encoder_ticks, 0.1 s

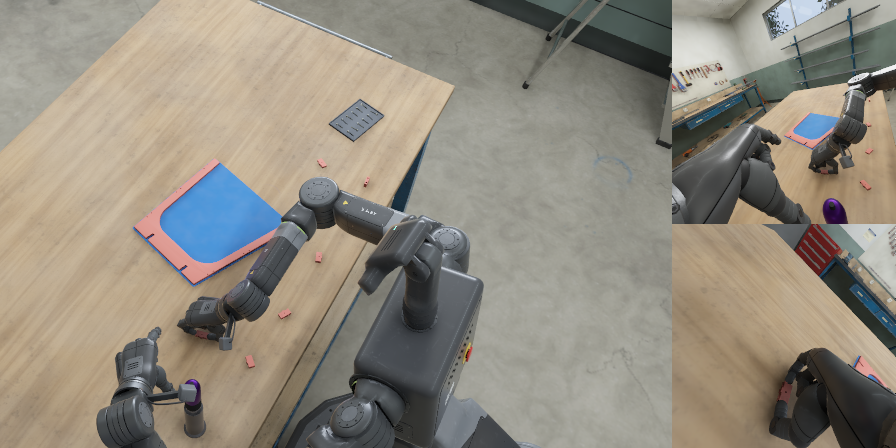R joints 86 11 -93 99 40 -79 82, 497 75 -4, -1 0 -100, 98 21 -1, 14, tips 17 27 106, 17 67 107, 6 45 63, -10 43 56, -22 42 51. L joints 63 64 -12 102 115 -85 -5, 448 282 292, -5 -46 -88, -67 67 -32, 72, tips 15 12 123, 15 -105 124, 6 -43 75, -9 -40 66, -21 -39 60. Torso joints 181. Base. Camera 25 781 1631, 17 -57 -80, -89 -43 12
3031,2169,986,3175,2499,1147,2978,14,17,27,106,17,67,107,6,45,63,-10,43,56,-22,42,51,2762,2771,1907,3205,3352,1081,1994,72,15,12,123,15,-105,124,6,-43,75,-9,-40,66,-21,-39,60,181,0,0,2048

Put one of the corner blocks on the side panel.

3037,2170,991,3179,2506,1142,2975,0,17,33,104,18,61,106,6,45,63,-10,43,56,-21,42,51,2782,2761,1896,3204,3347,1076,2005,60,15,4,125,15,-91,126,6,-43,75,-10,-40,66,-21,-39,60,181,0,0,2048
